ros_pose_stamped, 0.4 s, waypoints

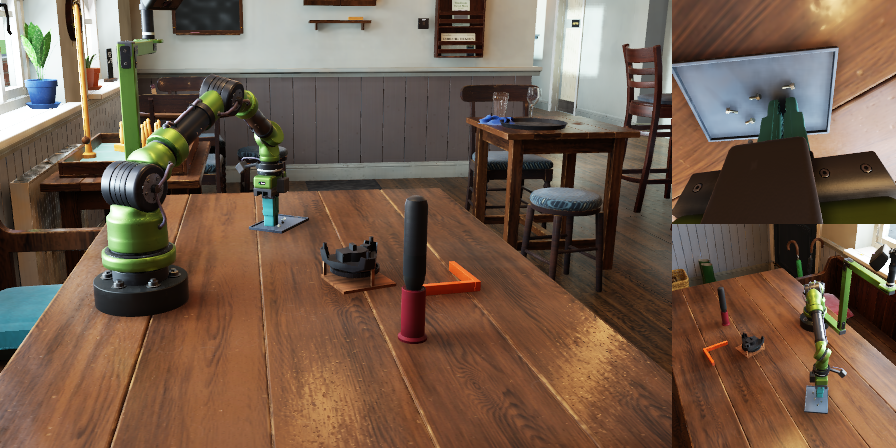R 258 499 15, 0 0 -100, -45 -89 0, 6. Camera 201 -1313 489, 12 96 -26, 99 -12 0
pose: {position: {x: 0.2577, y: 0.4992, z: 0.0150}, orientation: {x: -0.973, y: 0.230, z: 0.000, w: 0.001}}
gripper: {position: 0.0063}

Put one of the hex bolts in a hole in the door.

pose: {position: {x: 0.2620, y: 0.4902, z: 0.0579}, orientation: {x: -0.973, y: 0.230, z: -0.001, w: 0.000}}
gripper: {position: 0.0053}
